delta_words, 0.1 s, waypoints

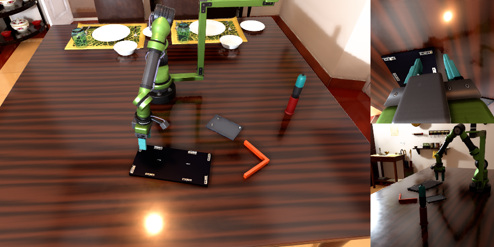R -170 820 729, -7 100 1, 16 1 99, 56. Camera 865, 0 70 71, 100 0 0

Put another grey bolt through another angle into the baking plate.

R right 61 up 10 away 16 ccw 7 tipright 2 close 10
